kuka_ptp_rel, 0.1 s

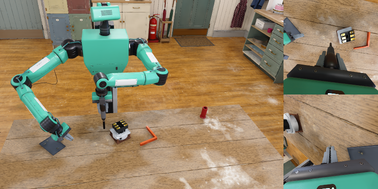R joints 62 51 -80 86 -76 74 -4, 568 -258 69, -23 46 -86, 47 -72 -51, 3. L joints 88 11 -81 89 -92 98 -103, 573 -44 290, 0 1 -100, 1 100 1, 34. Torso joints 661. Base. Camera 1636 -34 1166, -80 16 -58, 16 98 5

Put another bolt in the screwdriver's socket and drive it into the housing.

R: PTP_REL {A1 -1.22, A2 -1.49, A3 1.53, A4 -1.44, A5 2.56, A6 0.60, A7 -7.58}
R: GRIP(0.0)
L: GRIP(24.8)
